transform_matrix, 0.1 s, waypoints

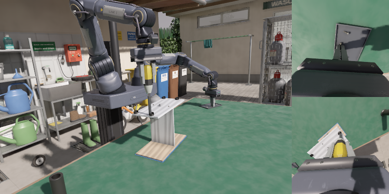R 489 -337 335, 0 -1 -100, -47 -88 0, 33. L 460 485 15, 1 4 -100, -92 39 0, 2. Base. Camera 929 -908 436, -61 76 -23, 79 61 -7
right matrix: 0.883 -0.469 0.001 0.489 -0.469 -0.883 -0.006 -0.337 0.003 0.005 -1.000 0.335; gripper: 0.033
left matrix: -0.392 -0.920 0.014 0.460 -0.919 0.392 0.037 0.485 -0.039 0.002 -0.999 0.015; gripper: 0.002
base: 0.000 0.000 0.000

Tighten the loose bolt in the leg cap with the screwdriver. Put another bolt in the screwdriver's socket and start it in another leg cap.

right matrix: 0.884 -0.467 0.001 0.489 -0.467 -0.884 -0.003 -0.337 0.002 0.003 -1.000 0.335; gripper: 0.000
left matrix: -0.400 -0.917 0.014 0.460 -0.916 0.400 0.030 0.486 -0.033 0.000 -0.999 0.015; gripper: 0.000
base: 0.000 0.001 0.000
